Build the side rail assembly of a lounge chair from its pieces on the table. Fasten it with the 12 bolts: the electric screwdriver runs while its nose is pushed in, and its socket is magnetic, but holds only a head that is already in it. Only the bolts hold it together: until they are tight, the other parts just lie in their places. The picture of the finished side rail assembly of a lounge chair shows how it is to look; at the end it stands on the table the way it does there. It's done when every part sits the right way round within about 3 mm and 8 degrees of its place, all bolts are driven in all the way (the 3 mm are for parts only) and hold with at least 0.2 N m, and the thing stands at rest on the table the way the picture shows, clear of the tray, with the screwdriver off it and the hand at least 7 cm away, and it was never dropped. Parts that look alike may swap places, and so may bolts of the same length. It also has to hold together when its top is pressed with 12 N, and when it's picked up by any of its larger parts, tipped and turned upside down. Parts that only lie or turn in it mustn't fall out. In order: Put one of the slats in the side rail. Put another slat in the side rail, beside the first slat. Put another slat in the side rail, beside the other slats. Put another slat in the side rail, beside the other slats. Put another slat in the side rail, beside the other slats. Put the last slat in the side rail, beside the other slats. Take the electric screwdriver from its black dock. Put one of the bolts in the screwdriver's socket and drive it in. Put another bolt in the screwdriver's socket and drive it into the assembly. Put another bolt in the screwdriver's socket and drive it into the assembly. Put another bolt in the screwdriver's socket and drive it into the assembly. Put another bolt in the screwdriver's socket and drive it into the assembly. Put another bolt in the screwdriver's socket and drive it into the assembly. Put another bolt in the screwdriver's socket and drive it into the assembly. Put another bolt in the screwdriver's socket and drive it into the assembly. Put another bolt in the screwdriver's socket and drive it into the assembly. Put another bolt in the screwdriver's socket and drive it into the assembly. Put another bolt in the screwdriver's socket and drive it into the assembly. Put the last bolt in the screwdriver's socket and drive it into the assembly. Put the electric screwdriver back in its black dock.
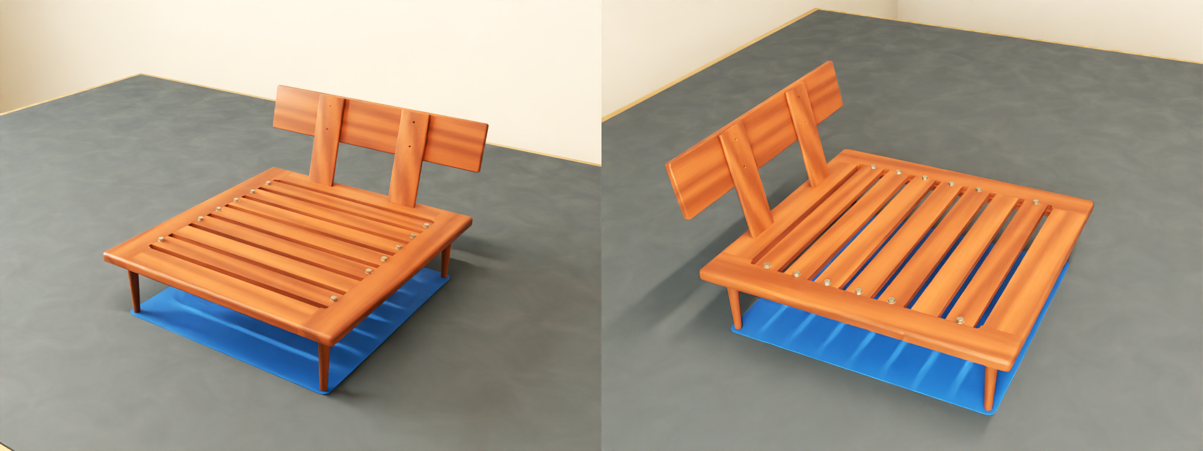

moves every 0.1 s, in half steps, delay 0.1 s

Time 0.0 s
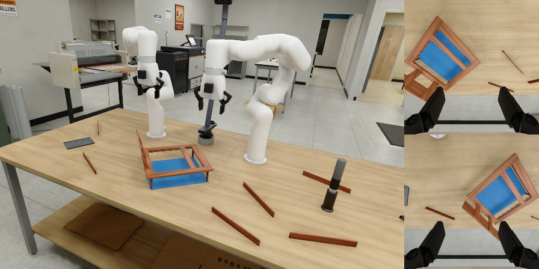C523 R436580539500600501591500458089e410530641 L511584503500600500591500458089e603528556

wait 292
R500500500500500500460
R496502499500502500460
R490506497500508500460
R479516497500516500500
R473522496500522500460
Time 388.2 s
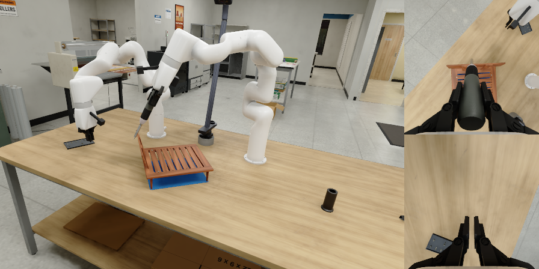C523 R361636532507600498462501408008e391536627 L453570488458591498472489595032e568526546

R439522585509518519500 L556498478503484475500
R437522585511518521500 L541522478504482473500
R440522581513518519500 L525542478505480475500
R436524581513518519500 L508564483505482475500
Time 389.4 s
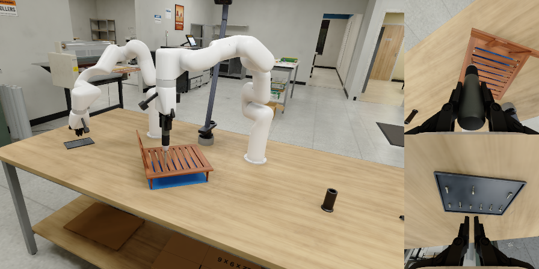C523 R323652581475594525430500429008e396533629 L465594479500600499442500582032e555531536

R495520507 L502504502
R498516502
R500510500 L500498500
R500504498
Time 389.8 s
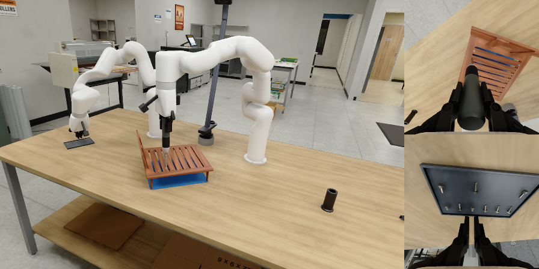C523 R322657584474593527428500430008e392536630 L465596479500600499442500582032e555531537

hold
hold
L500498500
hold
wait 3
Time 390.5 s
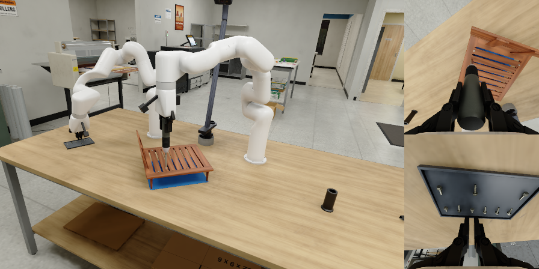C523 R322658584474593527428500430008e391536630 L465596479500600499442500582032e555531537

L500498500
hold
hold
hold
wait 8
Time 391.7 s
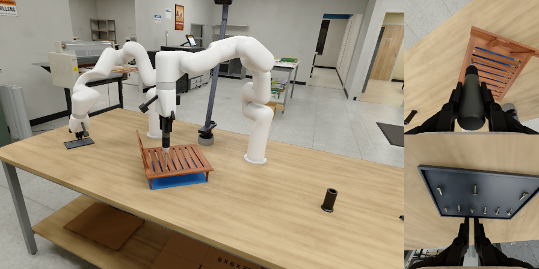C523 R322658584474593527428500430008e391536630 L465596479500600499442500582032e555531537

hold
hold
hold
hold
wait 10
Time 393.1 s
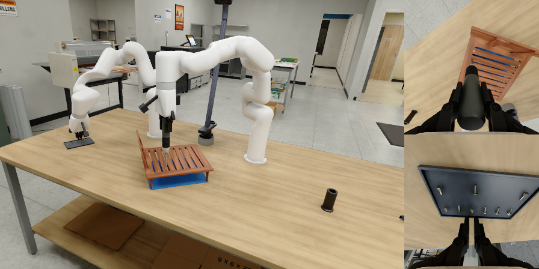C523 R322658584474593527428500430008e391536630 L465596479500600499442500582032e555531537

hold
hold
hold
hold
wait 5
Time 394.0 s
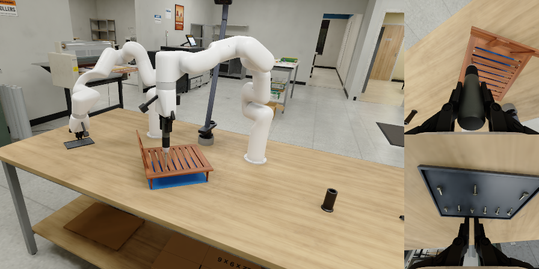C523 R322658584474593527428500430008e391536630 L465596479500600499442500582032e555531537

hold
hold
hold
hold
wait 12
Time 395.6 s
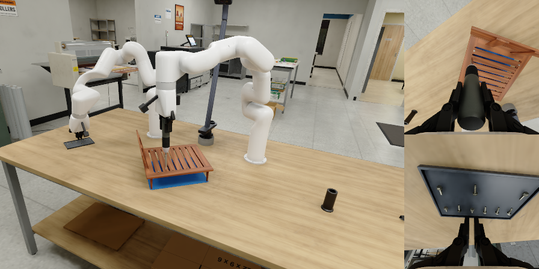C523 R322658584474593527428500430008e391536630 L465596479500600499442500582032e555531537

hold
hold
hold
hold
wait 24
